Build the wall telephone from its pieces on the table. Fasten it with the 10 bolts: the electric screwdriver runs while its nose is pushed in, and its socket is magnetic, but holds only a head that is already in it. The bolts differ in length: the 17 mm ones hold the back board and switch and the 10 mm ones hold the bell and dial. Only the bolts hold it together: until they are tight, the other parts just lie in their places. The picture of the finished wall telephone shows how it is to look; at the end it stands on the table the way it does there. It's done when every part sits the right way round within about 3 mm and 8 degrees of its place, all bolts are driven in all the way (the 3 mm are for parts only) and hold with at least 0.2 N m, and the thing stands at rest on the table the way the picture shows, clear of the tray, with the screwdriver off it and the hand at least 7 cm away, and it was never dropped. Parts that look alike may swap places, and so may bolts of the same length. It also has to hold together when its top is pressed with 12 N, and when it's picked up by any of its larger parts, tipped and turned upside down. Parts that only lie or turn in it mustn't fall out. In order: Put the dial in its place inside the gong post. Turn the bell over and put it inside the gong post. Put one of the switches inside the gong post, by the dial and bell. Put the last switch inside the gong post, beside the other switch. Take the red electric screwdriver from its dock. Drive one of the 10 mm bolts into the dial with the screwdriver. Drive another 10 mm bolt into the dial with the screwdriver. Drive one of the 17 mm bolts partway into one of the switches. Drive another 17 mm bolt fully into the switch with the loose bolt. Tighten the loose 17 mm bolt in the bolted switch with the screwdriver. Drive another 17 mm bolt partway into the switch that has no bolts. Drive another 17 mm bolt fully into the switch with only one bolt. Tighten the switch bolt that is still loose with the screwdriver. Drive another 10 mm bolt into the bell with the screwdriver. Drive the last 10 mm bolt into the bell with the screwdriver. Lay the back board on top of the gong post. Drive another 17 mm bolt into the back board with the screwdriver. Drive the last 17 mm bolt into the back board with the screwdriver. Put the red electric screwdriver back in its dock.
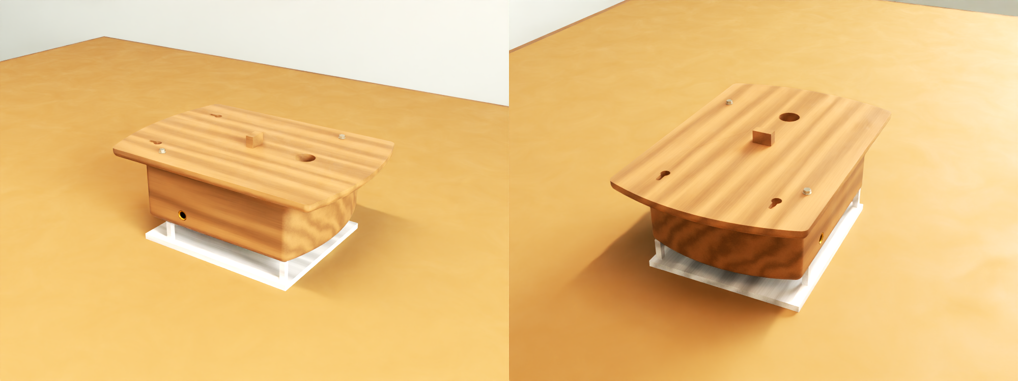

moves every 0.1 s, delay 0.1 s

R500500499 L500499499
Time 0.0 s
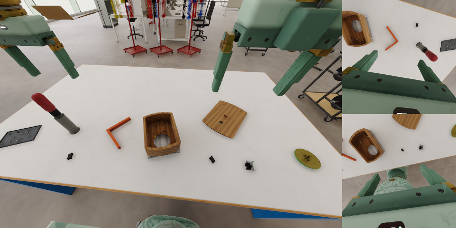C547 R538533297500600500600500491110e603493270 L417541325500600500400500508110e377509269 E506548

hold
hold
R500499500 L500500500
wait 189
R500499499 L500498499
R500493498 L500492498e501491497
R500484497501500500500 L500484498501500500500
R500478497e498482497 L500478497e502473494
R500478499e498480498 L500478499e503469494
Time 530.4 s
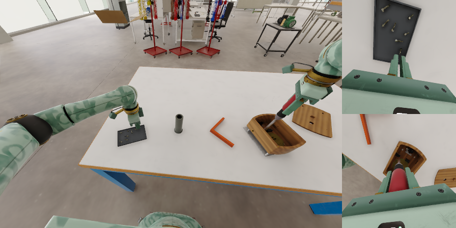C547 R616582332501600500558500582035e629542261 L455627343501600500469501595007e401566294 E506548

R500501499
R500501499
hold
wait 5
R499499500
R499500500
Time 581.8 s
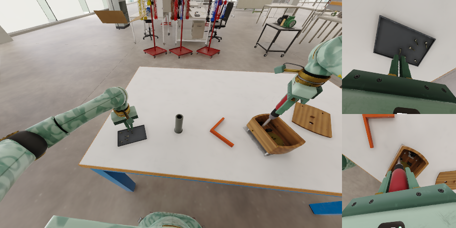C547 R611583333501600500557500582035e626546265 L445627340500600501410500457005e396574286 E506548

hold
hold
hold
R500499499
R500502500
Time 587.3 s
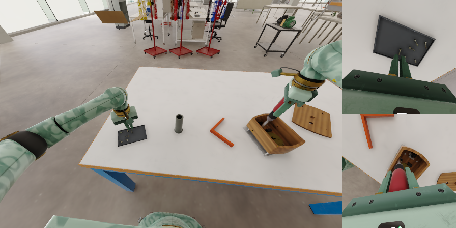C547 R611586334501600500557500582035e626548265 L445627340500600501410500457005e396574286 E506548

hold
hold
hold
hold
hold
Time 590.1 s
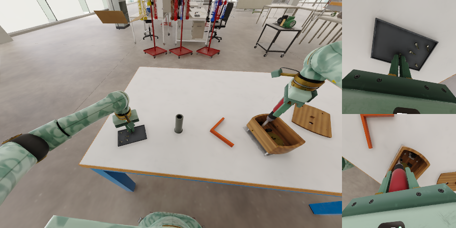C547 R611587334501600500557499582035e626548264 L445632338500600501408500460005e397577285 E506548

L500503500
hold
L500500500500500500497
hold
hold
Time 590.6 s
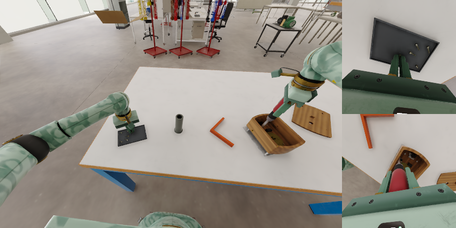C547 R611587334501600500557499582035e626548264 L445633338500600500408501460002e397577285 E506548

hold
hold
hold
L500500500500500500508
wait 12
R501503499501500501500
R503501497502500503500
R506500494504500505500
R508501491506500507500
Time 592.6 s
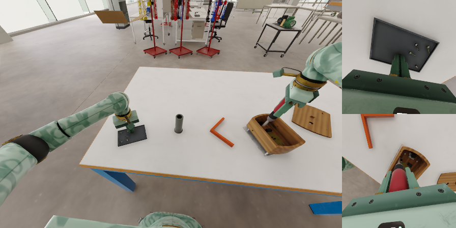C547 R612586333499600502557499582035e627548263 L445633338500600500408501460002e397577285 E506548

R511501489508500508500
R512502488508500509500
R512503488508500509500
R510503489507500507500
R508503491505500505500
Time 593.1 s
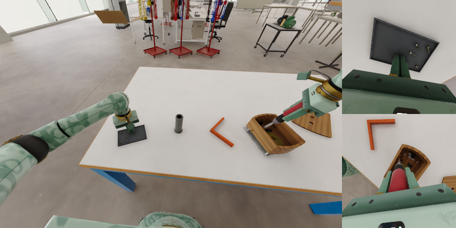C547 R618587327481596519558495582035e635549244 L445633338500600500408501460002e397577285 E506548

R506502493503500504500
R504501496502501502500
R502499498
R501496499
R500493499
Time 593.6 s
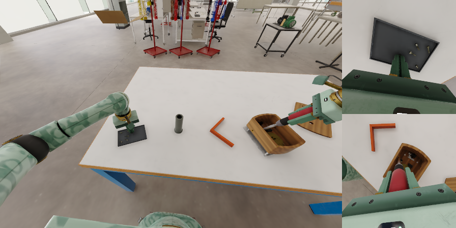C547 R620587325475594524558494581035e637548239 L445633338500600500408500460002e397577285 E506548

R500493499
R500496499
hold
hold
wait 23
R499496500
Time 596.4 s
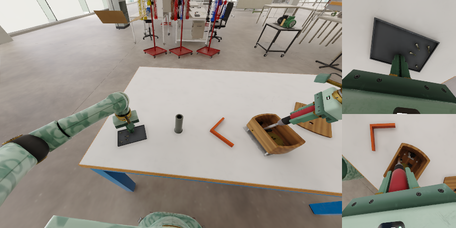C547 R620586324476594524559494581035e637547240 L445633338500600500408500460002e397577285 E506548

R497493502498500498500
R496493504496500496500
R495494506495500495500
R494495508493499493500
R494495509492499492500
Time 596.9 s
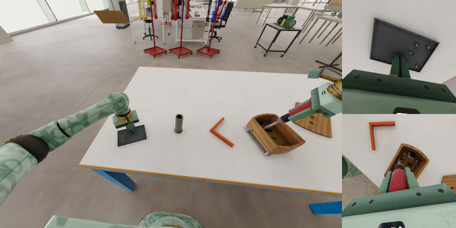C547 R618583327484597516558496582035e634548248 L445633338500600500408500460002e396577285 E506548

R495496509492500492500
R496497508492500492500
R497498507494500493500
R497498506495500495500
R498499504497500496500
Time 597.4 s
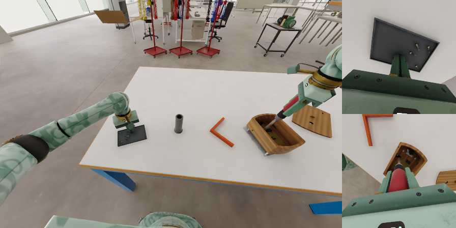C547 R616582331496600503557499582035e629547259 L445633338500600500408500460002e397577285 E506548

R499499502
R499499500499500499500
hold
hold
hold
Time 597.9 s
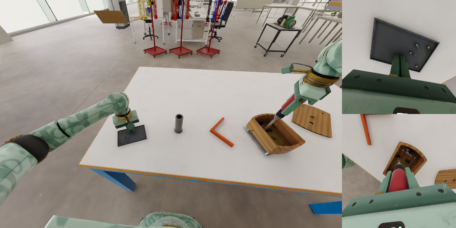C547 R616583332499600500557500582035e628546262 L445633338500600500408500460002e397577285 E506548

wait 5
R499500500
R499502500
R500504500
R500505499
R500504499
R500505499
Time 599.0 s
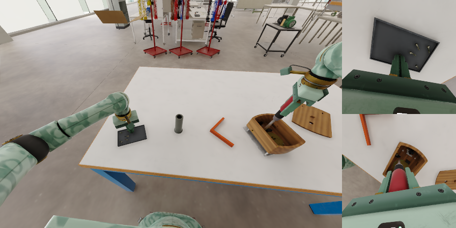C547 R616585332499600501557500582035e628547262 L445633338500600501408501460002e397577285 E506548

R500504500
hold
hold
hold
hold
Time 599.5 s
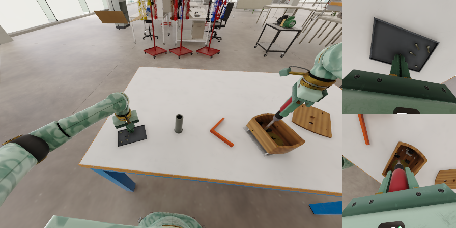C547 R616585332501600501557499582035e628547263 L445633338500600500408500460002e397577285 E506548

hold
Re502497498
R499503499
hold
R500503500
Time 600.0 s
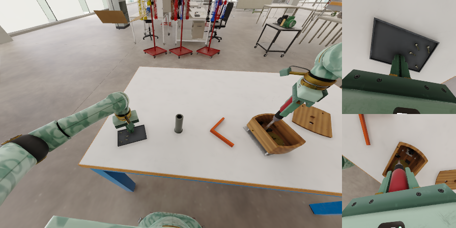C547 R616585332500600501557500582035e628546262 L445632338500600500408500460002e397577285 E506548

R500504500
hold
hold
hold
R499504500
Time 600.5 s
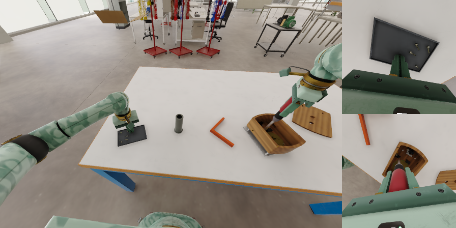C547 R616585332500600500557500582035e628546262 L445632338500600501408501460002e397577285 E506548

hold
R499504500
hold
R500504499
hold
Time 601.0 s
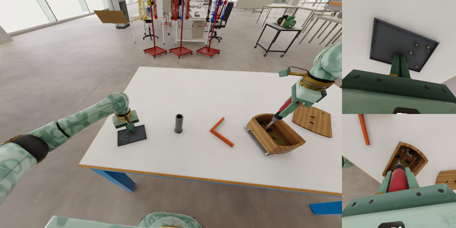C547 R616586332500600500557500582035e628546262 L445632338500600501408501460002e397577285 E506548

R499504500
R499505500
hold
hold
hold
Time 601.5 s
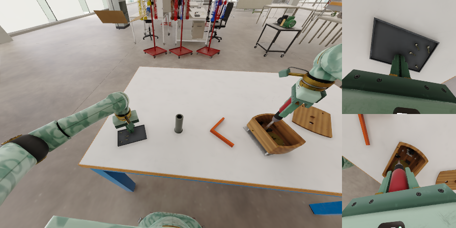C547 R616586332500600501557500582035e628546262 L445632338500600501408501460002e397577285 E506548

hold
hold
R500505500
hold
hold
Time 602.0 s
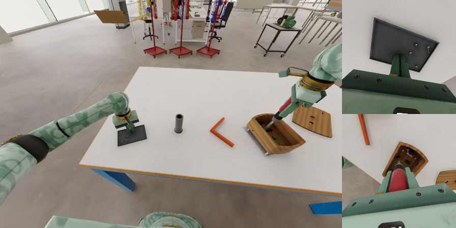C547 R616586332500600500557500582035e628547262 L445632338500600501408501460002e397577285 E506548

hold
hold
hold
hold
hold
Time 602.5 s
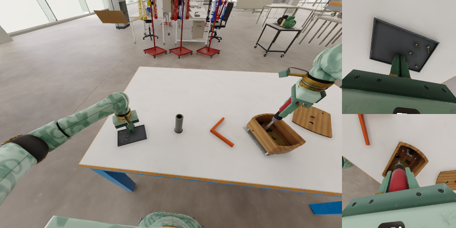C547 R616586332500600500557500582035e628547262 L445632338500600501408501460002e397577285 E506548

R499505500
hold
hold
hold
hold
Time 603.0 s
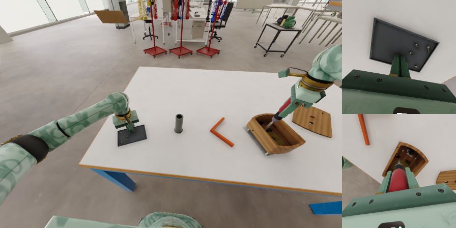C547 R616586332500600500557500582035e628547262 L445632338500600501408501460002e397577285 E506548

hold
hold
hold
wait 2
R499504498501500500500
R498501496503500500500
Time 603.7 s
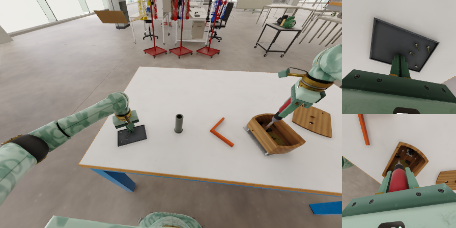C547 R616586332500600500557500582035e628547262 L445632338500600501408501460002e397577285 E506548

R498500493505500499500
R497501489508500498500
R496501486511500498500
R496502484512500497500
R496503484511500497500
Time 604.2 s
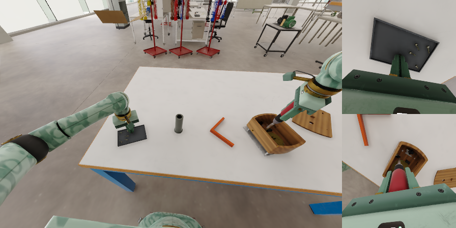C547 R614586327504599517557484581035e634547248 L445632338500600501408501460002e396577285 E506548

R496503485510500497500
R497503487508500498500
R497502490505500498500
R498500493502500499500
R499498496 L500500500
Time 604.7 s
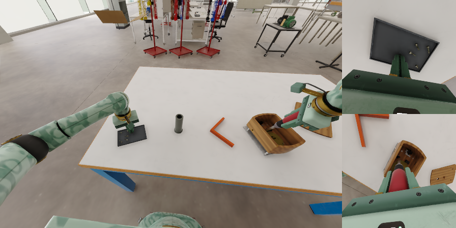C547 R612587320509594534556467576035e638544235 L445632338500600500408500460002e396577285 E506548

R500496498
R500494500
R500494500
R499496499
hold
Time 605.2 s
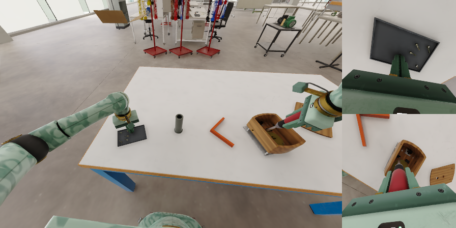C547 R612585320508594533556468577035e638544236 L445632338500600500408500460002e396577285 E506548

hold
hold
hold
hold
hold
hold
hold
hold
hold
R500498500
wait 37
R500498499 L500499499
R499490499 L500491499500501500500
R499480499 L501482500501503500500
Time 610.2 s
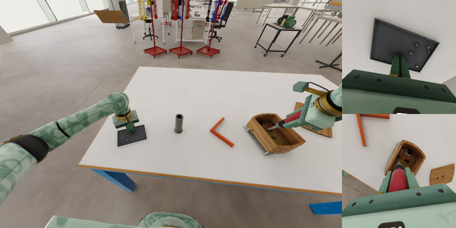C547 R612585320508594533556468577035e638544236 L445632338500600500408500460002e396577285 E506548

R499473500 L504482500504512498500
R499471500 L507488500507521497500
R496473500 L510492499510527497500
R490476501 L512494499512531497500
R477484503499500500500 L512495499513533498500
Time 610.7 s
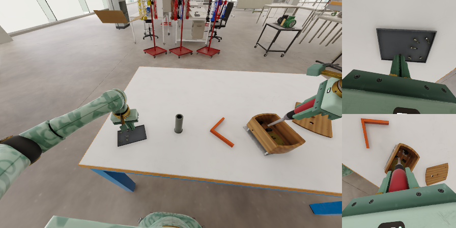C547 R610570320508594533556468577035e637542241 L450624338508599514400507501002e393576282 E506548

R463491505497500500500 L512495499514533499500
R456494506497500501500 L512495499515532501500
R454494505497500501500 L512495499515531502500
R455494504497500501500 L512494499516531503500
R455494505497500501500 L512494499517531505500
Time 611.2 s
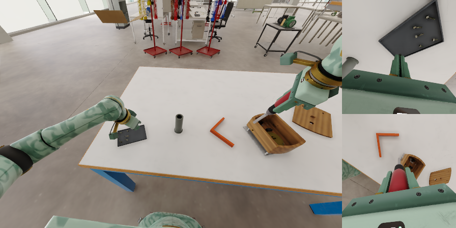C547 R590567322507596528556473578035e632541255 L456622338518593531416498554002e390578277 E506548

R455494505496500502500 L512494499518530506500
R455494505496500502500 L512494499519530507500
R455494505497500501500 L512494498520529508500
R455494505497499501500 L512493498520528510500
R455493505497499501500 L512494498520527511500
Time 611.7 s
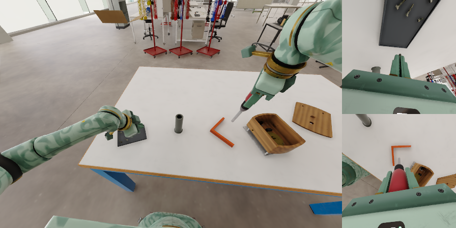C547 R565564325506598521557479579035e620535274 L463619338529582549461463584002e387579272 E506548

R455493504497500501500e469490527 L512494499521526512500
R455493504497500502500 L512493499522525512500
R455494505497500502500 L512493498523524513500
R455494505497500501500 L512493497523522515500
R455493505497500501500 L511492498523521516500
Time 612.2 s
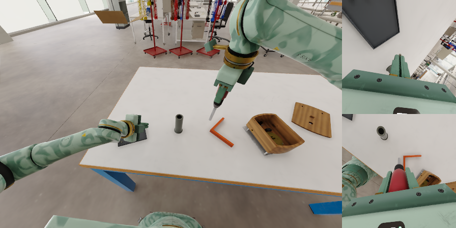C547 R540562329504599514557486581035e602529289 L470616338537567564514428568002e385580269 E506548

R455493505498500502500e461494517 L511492498524520516500
R455493505498500502500 L511493498525519517500
R455494505497500501500 L512493497525518518500
R455494505497500501500 L512493498525517518500
R455494505497500502500 L511493498525515519500
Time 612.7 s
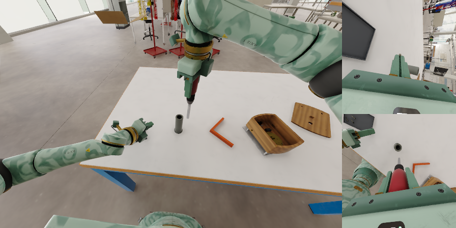C547 R512560332502600507558493581035e575523298 L477612337544546577561422512002e385581268 E506548

R455493505497500502500e455498505 L511492497526513520500
R457493505498500502500 L512492497527512520500
R459494505498500501500 L512492498527511520500
R468497504499499501500 L511491497527509521500
R478502502499499501500 L511492496527507521500
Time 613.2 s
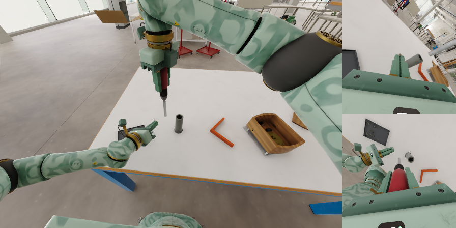C547 R491556334501600501558498582035e554521299 L483608335548526584582453467002e387583268 E505548

R490507502 L511493497525505520500
R497511501 L509493498522504518500
R500508500 L506495498516503513500
R501503499 L503497498509501507500
hold
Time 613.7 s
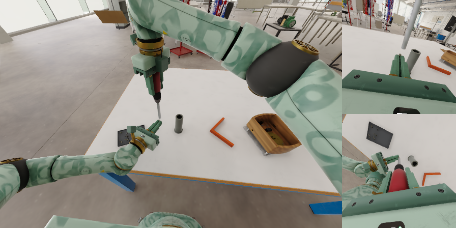C547 R487561334500600501557499582035e547524298 L487605334549508587587498451002e391585270 E506548

L501500500
R501499500
hold
L500499499
hold
hold
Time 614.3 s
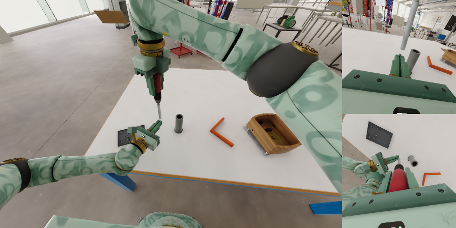C547 R487561335500600501557499582035e548524299 L488605334549507587587499451002e391586270 E506548

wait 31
R499499499
R498501499
R498503499
R499503499
R499503499
hold
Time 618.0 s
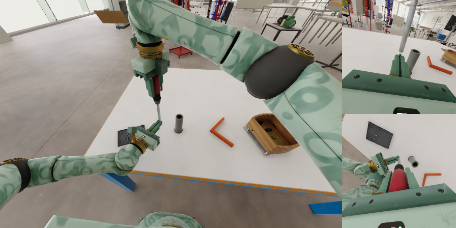C547 R486563334500600501557499582035e547525299 L488605334549507587587499451002e391586270 E506548

R500500499
hold
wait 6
R501499499
hold
R501501499
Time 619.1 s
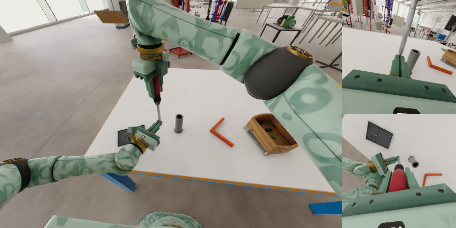C547 R486564334500600501557499582035e548526299 L488605334549507587587499451002e391586270 E506548

R500502499
R500503499
R500504499
R500505499
R500506499
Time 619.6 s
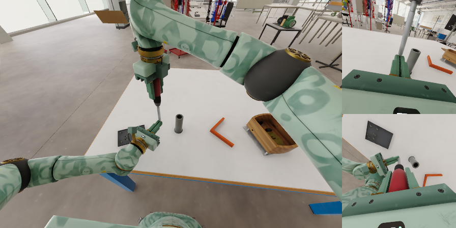C547 R486566334500600501557499582035e548527299 L488606334549508587587499451002e391586270 E506548

hold
R500503500
hold
hold
L500497499501500500508
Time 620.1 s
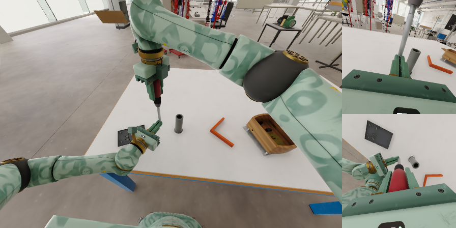C547 R486567335500600501557499582035e548527299 L488606334549508587587499451003e391586270 E506548

hold
hold
L500497500
hold
hold
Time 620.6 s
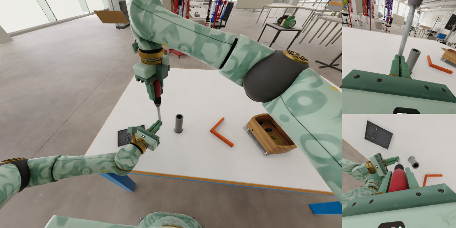C547 R486566335500600501557499582035e548527299 L487606334549508587587499450003e391586270 E506548

L500498500
hold
hold
hold
R500500499
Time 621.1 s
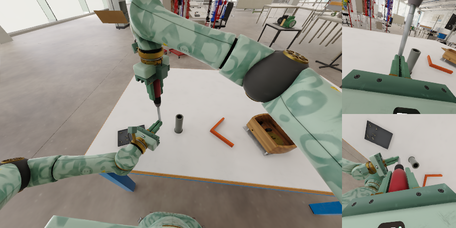C547 R486566335500600501557499582035e548527299 L488606334549509587587499451003e391586270 E506548

R501497499
R500497499 L500498499501500500515
L500499499501500500513
hold
R500498499
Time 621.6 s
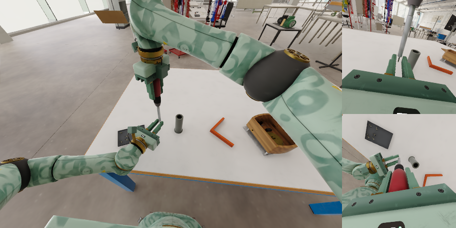C547 R486566335500600501557499582035e548527299 L488605334549507587587500451015e391586270 E506548

hold
R500496499
R500495499
R500493499
R500492499
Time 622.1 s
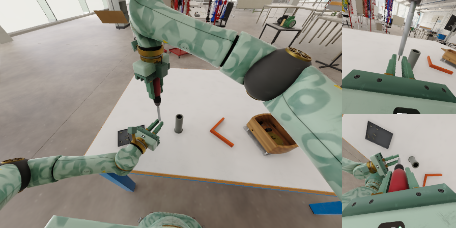C547 R486565334500600501557499582035e548526299 L488605334549507587587500451015e391586270 E506548

R501492499
R501494500
R500496500
hold
R500498499 L500499499
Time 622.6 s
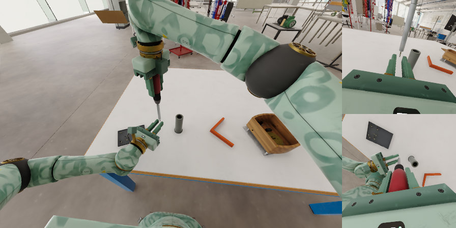C547 R486562334500600501557499582035e547524299 L488605334549507587587500451015e391586270 E506548

hold
hold
hold
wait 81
R505494499 L497499495
R512489499 L493499490499500501497
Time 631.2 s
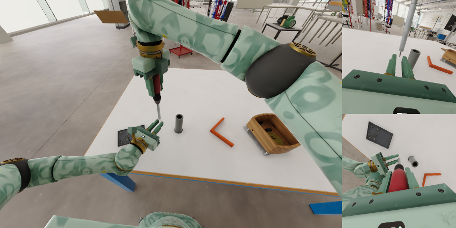C547 R486562335500600501557499582035e548524299 L488605334549507587587500451015e391586270 E506548

R527491499 L490501489497500506508
R543497499e543504504 L488503493495499511497
R552501500 L487505498492500517500e490481508
R553503500 L485508501490501521497
R552501499 L483508501489501523500
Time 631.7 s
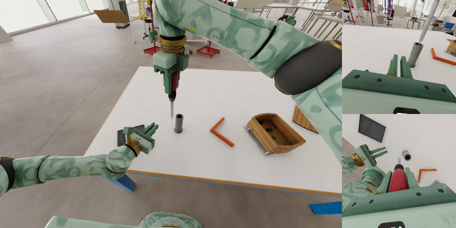C547 R504560334500600501557499582035e565524299 L482606330546522586586510451009e386580270 E506548

R551502498 L483509500488502523505
R552503500e543509490 L483508500488504523500
R553503500 L482508500487505523500e497476515
R552502499 L483508499486505522500
R552501498500500500500 L482507499486506521500
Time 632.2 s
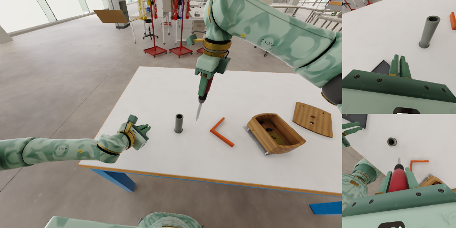C547 R532562335500600501557499582035e590528294 L472611330534558574573533441005e383567277 E506548

R552503499 L482508499486507520500
R552502500e532509481 L482507500485508520500
R552501500 L482507499484509520500
R551501500 L482505499484509519500
R551501499e525500478 L481505499484509517500
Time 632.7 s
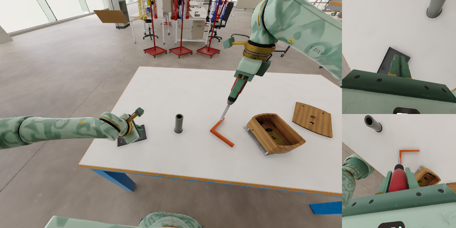C547 R563563335499600501557500582035e611532282 L461616330513587548546537420005e385555285 E506548

R552501499 L481506498483510516500
R552501499 L482505498482511516500
R552502500 L482504498481511515500
R552502500 L483504498483510512500
R551501499 L483505499485508510500
